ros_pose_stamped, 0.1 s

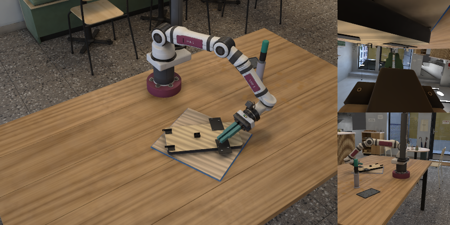R 478 -41 61, -1 -94 -34, 100 0 -2, 6. Camera 1183 -754 1045, -63 42 -65, 55 83 0
pose: {position: {x: 0.4778, y: -0.0411, z: 0.0614}, orientation: {x: 0.577, y: 0.581, z: -0.411, w: 0.400}}
gripper: {position: 0.0060}

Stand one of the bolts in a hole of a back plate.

pose: {position: {x: 0.4788, y: -0.0431, z: 0.0534}, orientation: {x: 0.576, y: 0.582, z: -0.411, w: 0.402}}
gripper: {position: 0.0000}
